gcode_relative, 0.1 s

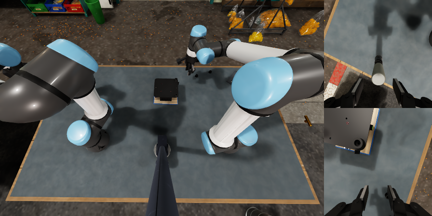R 526 -180 145, -1 0 -100, 98 22 -1, 41. L 334 713 254, 1 0 -100, -88 -47 -1, 63. Camera -99 1 842, 43 0 -90, 1 -100 0

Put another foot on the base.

T1 G91 G1 X8.8 Y-13.2 Z-3.6 A-0.2 B-0.1 C3.7 S41.3
